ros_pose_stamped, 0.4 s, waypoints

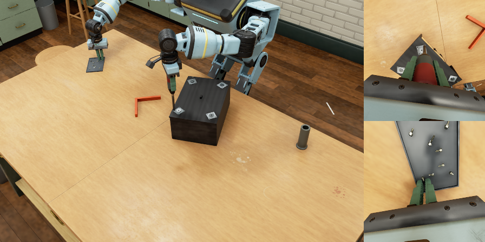R 473 -568 15, 0 0 -100, 74 -67 0, 7. L 621 225 279, 0 1 -100, -50 -87 -1, 36. Base. Camera 1449 1183 1210, -50 -55 -67, -70 71 -6
right_pose: {position: {x: 0.4731, y: -0.5682, z: 0.0150}, orientation: {x: 0.913, y: 0.408, z: 0.001, w: 0.001}}
right_gripper: {position: 0.0071}
left_pose: {position: {x: 0.6207, y: 0.2247, z: 0.2794}, orientation: {x: -0.966, y: 0.257, z: 0.001, w: 0.004}}
left_gripper: {position: 0.0359}
base: {forward: 0.0000, left: 0.0000, turn_left: 0.000}

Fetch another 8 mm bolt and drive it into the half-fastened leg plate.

right_pose: {position: {x: 0.4731, y: -0.5683, z: 0.0140}, orientation: {x: 0.913, y: 0.408, z: 0.001, w: 0.001}}
right_gripper: {position: 0.0001}
left_pose: {position: {x: 0.6208, y: 0.2244, z: 0.2784}, orientation: {x: -0.966, y: 0.257, z: 0.002, w: 0.003}}
left_gripper: {position: 0.0009}
